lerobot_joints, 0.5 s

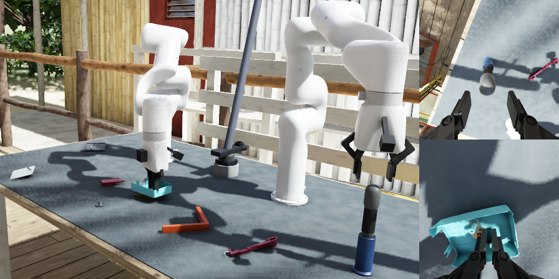R joints 70 19 -25 125 13 38 -131, 398 13 57, 0 0 -100, 23 97 0, 8. L joints 97 0 -149 113 0 67 -22, 353 702 252, 0 0 -100, 50 -87 0, 60. Camera 1287 1016 518, -74 -64 -22, -66 75 4
{"right_j1.pos": 69.9, "right_j2.pos": 19.2, "right_j3.pos": -24.8, "right_j4.pos": 125.4, "right_j5.pos": 13.5, "right_j6.pos": 37.8, "right_j7.pos": -131.2, "right_grip.pos": 9, "left_j1.pos": 97.1, "left_j2.pos": 0.1, "left_j3.pos": -148.9, "left_j4.pos": 113.2, "left_j5.pos": 0.1, "left_j6.pos": 67.0, "left_j7.pos": -22.0, "left_grip.pos": 68}

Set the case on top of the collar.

{"right_j1.pos": 69.9, "right_j2.pos": 19.2, "right_j3.pos": -24.8, "right_j4.pos": 125.6, "right_j5.pos": 13.5, "right_j6.pos": 37.7, "right_j7.pos": -131.3, "right_grip.pos": 26, "left_j1.pos": 97.1, "left_j2.pos": 0.1, "left_j3.pos": -148.9, "left_j4.pos": 113.2, "left_j5.pos": 0.1, "left_j6.pos": 67.0, "left_j7.pos": -22.0, "left_grip.pos": 68}
